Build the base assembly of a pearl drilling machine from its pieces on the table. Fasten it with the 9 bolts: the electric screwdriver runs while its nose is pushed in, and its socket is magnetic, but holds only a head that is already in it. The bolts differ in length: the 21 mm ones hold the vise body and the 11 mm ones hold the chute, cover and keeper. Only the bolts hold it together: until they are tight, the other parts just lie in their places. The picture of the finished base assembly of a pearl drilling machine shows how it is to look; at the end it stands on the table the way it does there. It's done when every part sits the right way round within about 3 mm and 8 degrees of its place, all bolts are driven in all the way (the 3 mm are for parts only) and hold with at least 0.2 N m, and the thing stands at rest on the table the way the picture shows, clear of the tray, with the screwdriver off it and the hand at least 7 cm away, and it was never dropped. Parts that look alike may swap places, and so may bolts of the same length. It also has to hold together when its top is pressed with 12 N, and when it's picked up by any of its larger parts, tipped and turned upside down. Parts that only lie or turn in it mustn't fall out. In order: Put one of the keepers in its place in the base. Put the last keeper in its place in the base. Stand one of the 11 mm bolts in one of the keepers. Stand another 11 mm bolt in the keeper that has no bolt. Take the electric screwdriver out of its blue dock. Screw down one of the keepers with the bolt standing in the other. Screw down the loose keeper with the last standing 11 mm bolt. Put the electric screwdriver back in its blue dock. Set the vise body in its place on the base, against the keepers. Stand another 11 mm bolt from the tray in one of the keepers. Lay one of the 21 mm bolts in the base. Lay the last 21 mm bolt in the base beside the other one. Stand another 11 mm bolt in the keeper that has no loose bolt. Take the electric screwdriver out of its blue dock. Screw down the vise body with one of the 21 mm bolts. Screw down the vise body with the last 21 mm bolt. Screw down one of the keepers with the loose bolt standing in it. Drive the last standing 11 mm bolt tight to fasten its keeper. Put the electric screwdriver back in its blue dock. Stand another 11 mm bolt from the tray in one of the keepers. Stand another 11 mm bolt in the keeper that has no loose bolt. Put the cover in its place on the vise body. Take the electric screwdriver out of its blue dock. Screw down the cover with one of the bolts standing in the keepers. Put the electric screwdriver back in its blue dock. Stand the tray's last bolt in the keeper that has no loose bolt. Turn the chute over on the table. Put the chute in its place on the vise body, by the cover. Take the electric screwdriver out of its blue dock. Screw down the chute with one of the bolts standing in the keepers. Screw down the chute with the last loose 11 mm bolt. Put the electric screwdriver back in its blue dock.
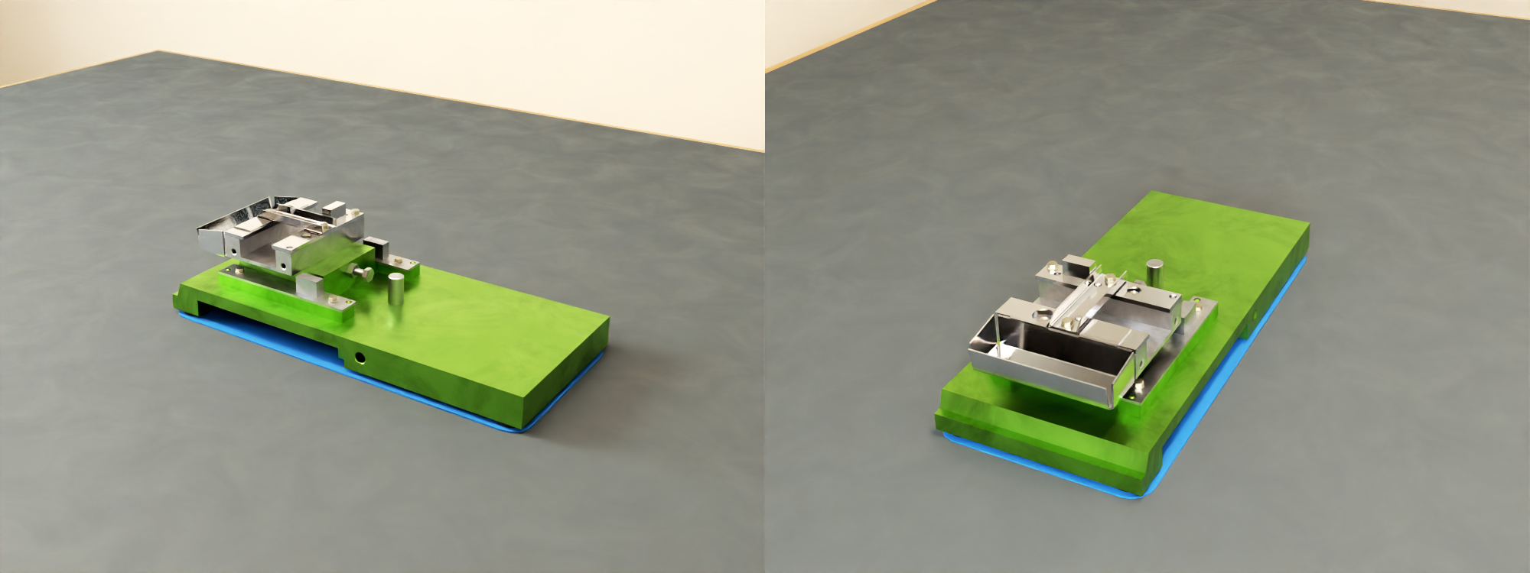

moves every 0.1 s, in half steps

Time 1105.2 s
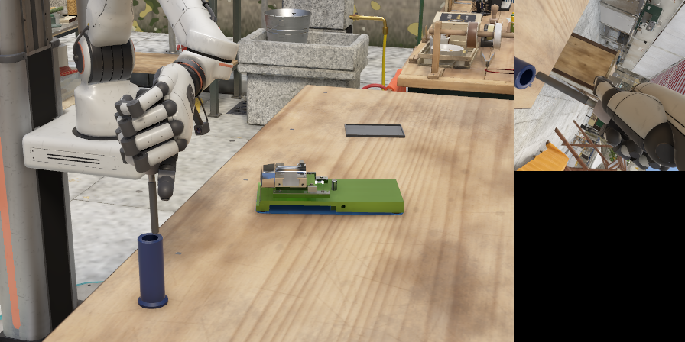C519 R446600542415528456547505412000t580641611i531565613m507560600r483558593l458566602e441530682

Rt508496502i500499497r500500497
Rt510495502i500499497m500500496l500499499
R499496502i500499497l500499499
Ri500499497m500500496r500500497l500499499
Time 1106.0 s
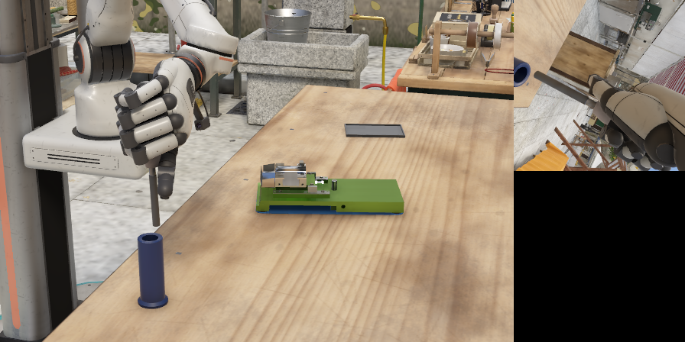C519 R446598542414528456547505412000t590637613i531562609m508557596r484556590l459564600e441530683

hold
Ri500499496m500500496r500500497l500500499
R498496504502500496500l500500499
Rt501499501
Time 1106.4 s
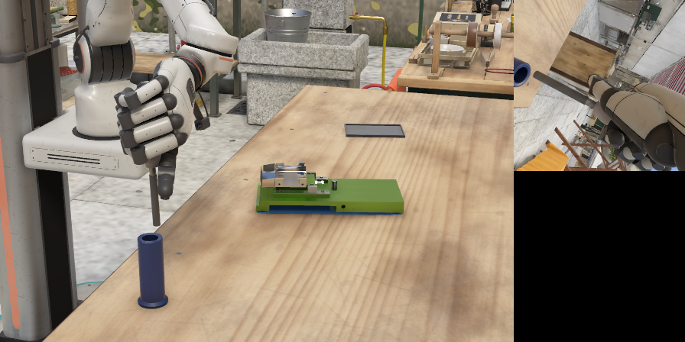C519 R446599542415529457547505412000t590637612i531561606m508556594r483555588l459564599e441530683

Ri500499496m500500496r500500497l500500499
hold
Rl500500499
Ri500499496m499500496r500500497l500500499
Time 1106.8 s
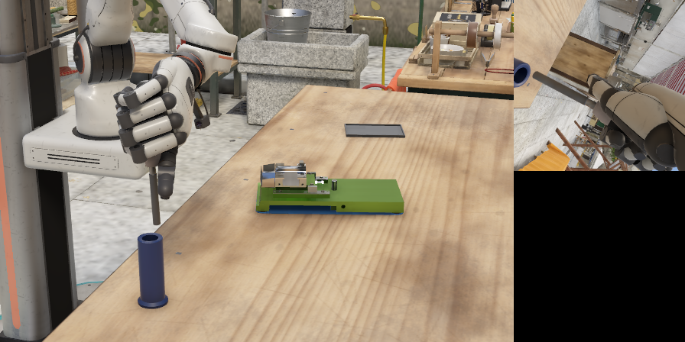C519 R446598542415529457547505412000t591636613i531559605m508555592r484554587l459564598e441530683

hold
Rl500500499
Ri500499496m500500496l500500499
Rr499501497l500500499
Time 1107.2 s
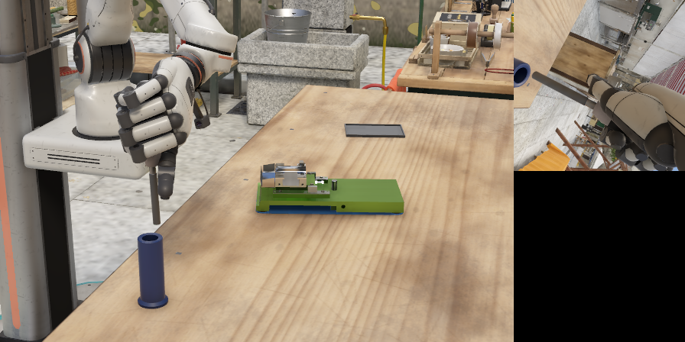C519 R446598542415529457547505412000t592636613i531558604m507554590r484554586l459564596e441530683

Rl500500499
Rm500501496l500500499
Ri500499496r500501497l500500499
Rl500500499
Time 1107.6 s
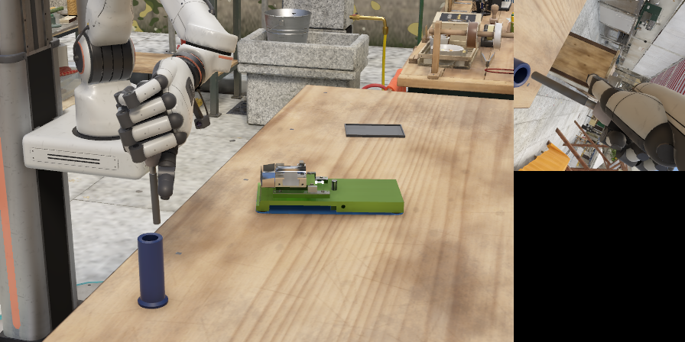C519 R446598542415529457547505412000t592636613i531557603m507554588r483553585l459564595e441530683

Rl500500499
Rm500501496r500501497l500500499
Rl500500499
Ri500500496l500500499
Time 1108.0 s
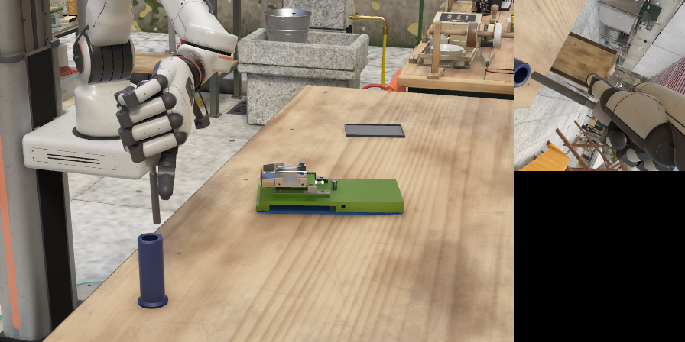C519 R446598542415529457547505412000t592636613i531557602m507553587r484553584l459564594e441530683

Rr499501497l500500499
hold
Rl500500499
hold
Rr500501497l500500499
Rm500501496
Ri500500496l500500499
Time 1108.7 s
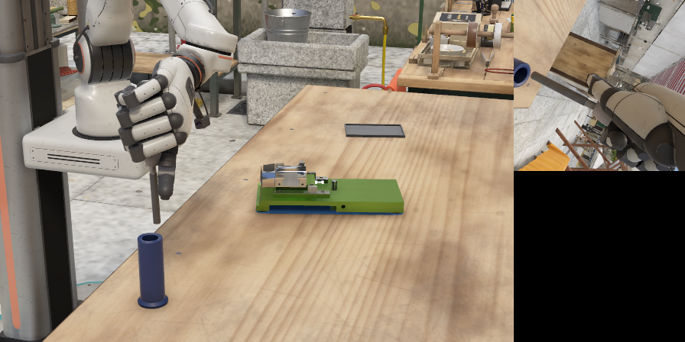C519 R446598542415529457547505412000t592636613i531556601m508553587r484553584l459563594e441530683

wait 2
Rl500500499
Ri500500496
R507494505
R530486511r499501497
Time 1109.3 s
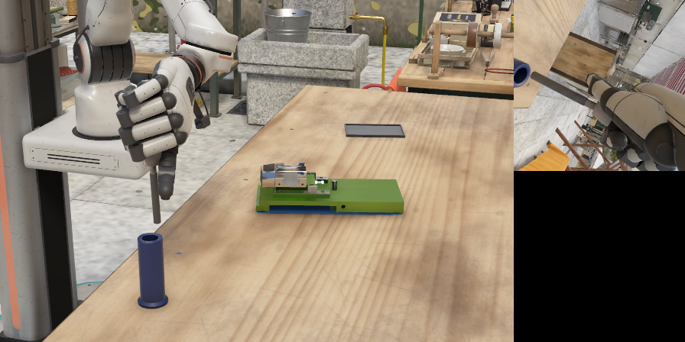C519 R446598542415529457547505412000t593636612i531556600m508553586r484552583l459563593e441530683

R555480519501498498500l500500499
R574482525505496498500
R585488529509496495500
R589494531509494495500
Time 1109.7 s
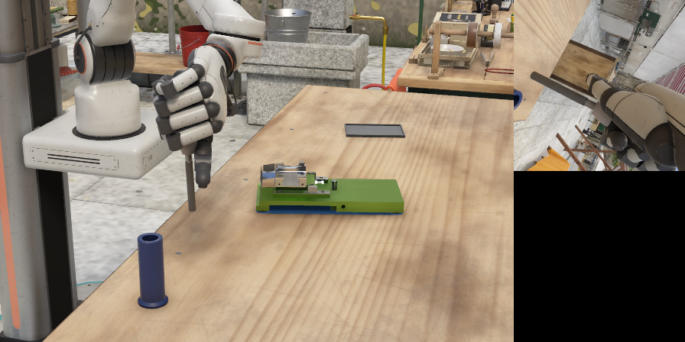C519 R462596547416531456549507413000t593636612i531556600m508553586r483552583l459563593e445530685

R589498535509494495500i500500496
R583498539509494495500l500500499
R579498544511494494500r500501497
R573500548511494494500
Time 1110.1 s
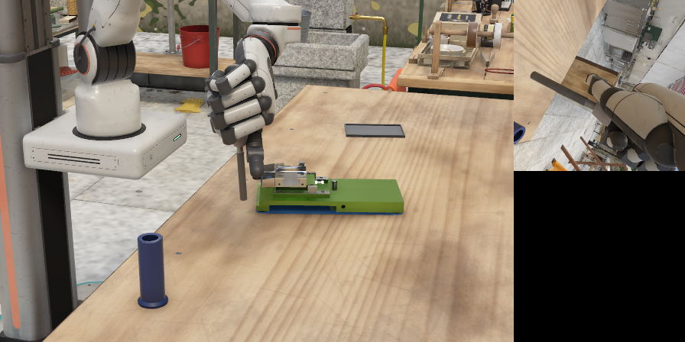C519 R481596554419536454553512416000t593635613i531556600m508553586r483552583l459563593e451531687

R576502552510494496500
R574504557510494496500
R568504561510494496500
R563504566510494496500l500500499
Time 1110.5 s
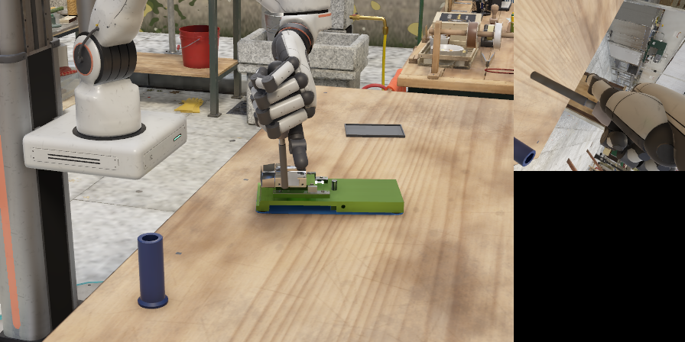C519 R497598566422541453558517420000t593635613i531556600m508553586r484552583l459563593e455531691

R560506569510494496500
R552506576510494496500
R542506581510494496500
R534508584512494497500
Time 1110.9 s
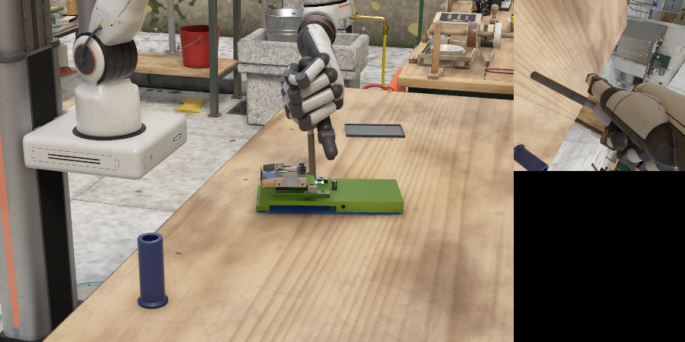C519 R510600582426546451562521425000t593635613i531556600m508553586r484552583l459562593e457529697

R529514586512496498500
R523516585512496498500
R518516586512496498500
R513514583512496498500
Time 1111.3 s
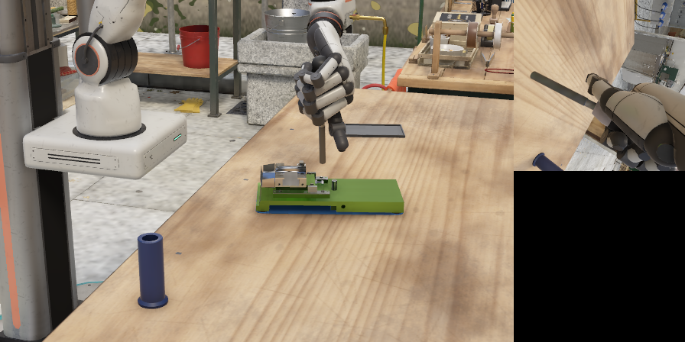C519 R516604601428549451566527430000t593635613i531556600m508553586r484552583l459562593e455526705

R508518584512496498500
R503520586510496498500m500501497
R497524590509498499500
R491526588509498499500
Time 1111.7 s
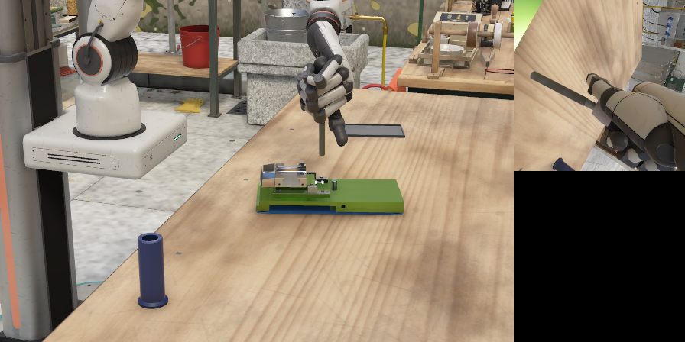C519 R518609620430552451569531434000t593635613i531556600m508553586r484552582l459562593e452523712

R488526580
R486528564505500498500m500501496
R489532541l500500499
R493530523
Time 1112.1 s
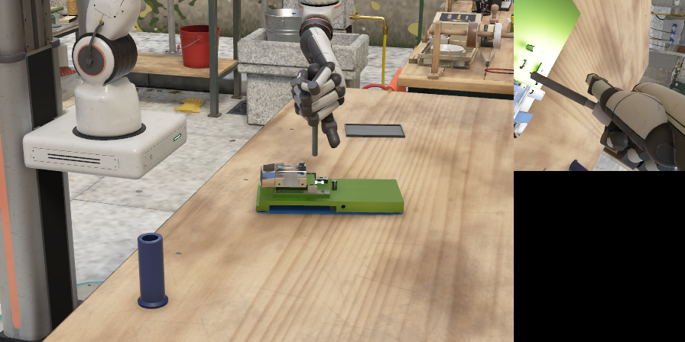C519 R516616634431554451570532436000t593635613i531556600m508553585r484552582l459562592e449521716

R495524511
R497512503
Ri500500496
hold
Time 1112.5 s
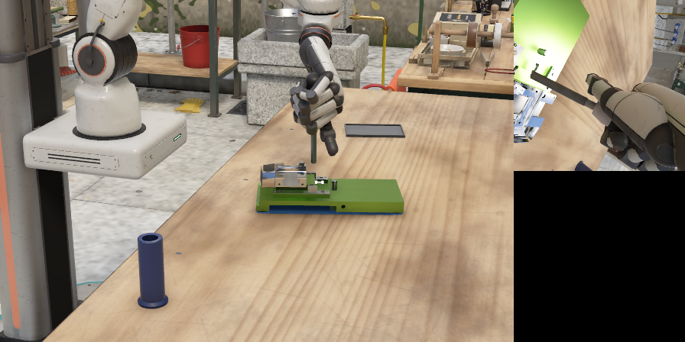C519 R516620635430554452569533436000t593635613i531555599m508553585r484552582l459562592e450521716

hold
hold
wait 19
R497504507500500500500
R495512511499500502500
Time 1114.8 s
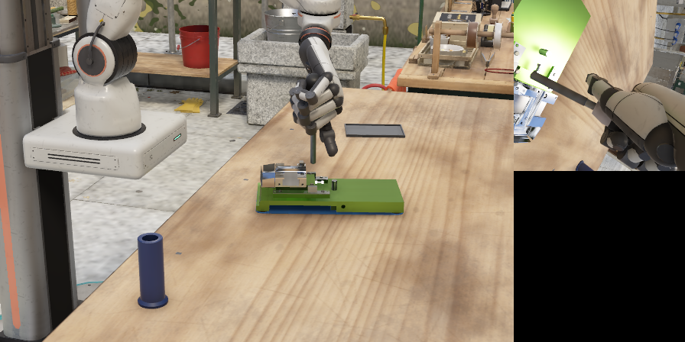C519 R515621636430553452569533436000t593635613i531555599m508553585r484552582l459562592e450521716

R495514511
R497514507501500503500l500500499
R498508504
hold
